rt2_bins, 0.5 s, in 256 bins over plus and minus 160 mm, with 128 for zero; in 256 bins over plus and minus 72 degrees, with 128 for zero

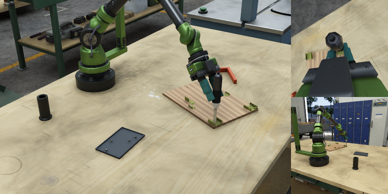R 569 -15 881, 61 -23 -76, -35 -94 0, 28. Camera 1064 -1059 1503, -53 70 -48, 80 59 -2

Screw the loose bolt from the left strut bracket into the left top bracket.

0 128 128 133 128 128 128 255
